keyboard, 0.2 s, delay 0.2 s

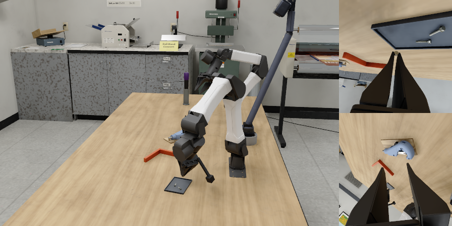R 161 481 1965, -46 78 -41, 76 59 28, 33. L 55 650 1280, -34 77 54, -82 3 -57, 6. Camera 693, 0 30 95, 100 0 0

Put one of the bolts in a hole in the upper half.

L> a6 r4 w16 i3 q4 l4 x6
